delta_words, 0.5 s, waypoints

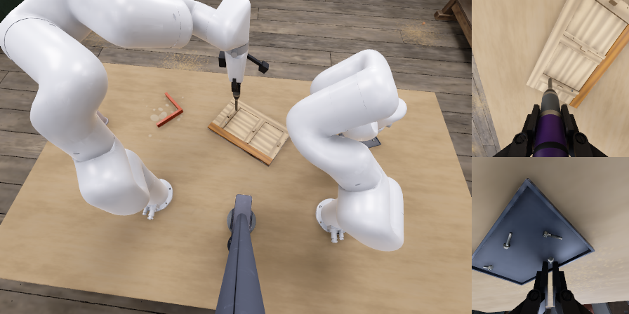R 504 754 467, 16 94 31, -89 0 47, 6. L 2 591 571, 1 100 1, -12 1 -99, 29. Camera 785, 0 91 41, 100 0 0

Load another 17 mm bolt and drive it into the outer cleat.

R down 1 tipaway 0 open 2 L left 19 away 3 tipnear 1 tipright 7 close 29
